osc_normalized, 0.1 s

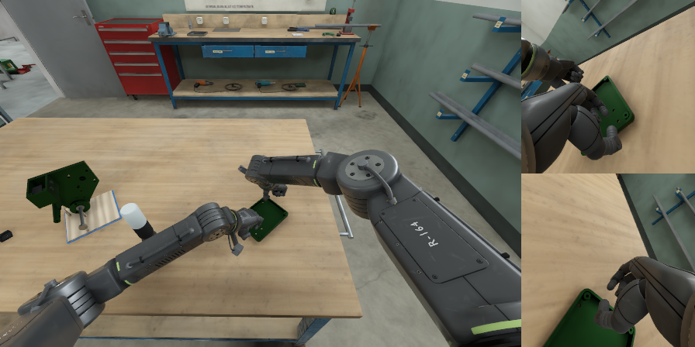R 613 -36 29, -11 10 -99, 70 -70 -14, 9, tips 15 24 90, 15 54 92, 5 36 63, -8 34 55, -18 32 50. L 471 29 31, 6 -6 -100, -71 70 -9, 9, tips 15 -24 90, 15 -55 92, 5 -36 62, -8 -34 55, -18 -33 50. Base. Camera 137 1 607, 72 0 -69, 0 -100 0

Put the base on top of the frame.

[-0.002, 0.003, -0.031, 0.000, 0.000, 0.000, 0.78, 0.000, 0.000, 0.000, 0.000, 0.000, 0.000, 0.000, 0.000, 0.000, 0.000, 0.000, 0.000, 0.000, 0.000, 0.000, -0.005, -0.001, -0.033, 0.000, 0.000, 0.000, 0.79, 0.000, 0.000, 0.000, 0.000, 0.000, 0.000, 0.000, 0.000, 0.000, 0.000, 0.000, 0.000, 0.000, 0.000, 0.000, 0.000, 0.000, 0.000]
